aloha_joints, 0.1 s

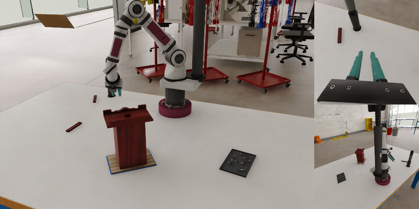R joints 44 34 126 -69 60 -32, 83 -293 88, -60 -30 -74, -34 93 -10, 24. Camera 1274 463 649, -83 -37 -41, -40 92 -2
[0.769, 0.597, 2.192, -1.213, 1.054, -0.567, 0.30]

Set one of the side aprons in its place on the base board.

[0.891, 0.677, 2.233, -1.444, 0.970, -0.514, 0.36]
